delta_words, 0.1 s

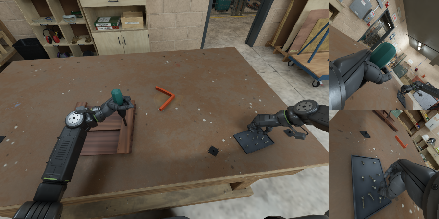R 402 569 357, 0 100 0, -91 0 42, 4, tips 14 27 90, 15 51 92, 5 37 62, -8 34 55, -18 32 50. L -124 408 386, 99 -4 -15, -14 11 -98, 0, tips 14 -25 105, 17 -31 98, 5 -36 69, -8 -32 67, -20 -31 65. Base. Camera 595, 0 76 66, 100 0 0

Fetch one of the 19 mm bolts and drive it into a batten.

R right 0 tipaway 0 close 1t500501500i500499500m500500500r500500500l500500500 L down 4 tipnear 1 tipright 1t503479494i503514490m500499494r500498488l502498485 B500500500
